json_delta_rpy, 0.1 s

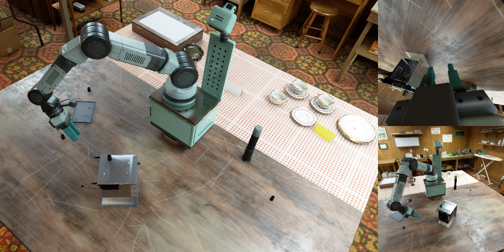R 408 -266 134, -12 56 -82, -65 -67 -36, 34. Camera 862 542 1198, -58 -33 -75, -59 80 10

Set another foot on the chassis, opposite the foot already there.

{"arm": {"position": {"x": -2.2, "y": -20.8, "z": -11.6}, "rotation": {"roll": -4.9, "pitch": -2.6, "yaw": 3.7}}}
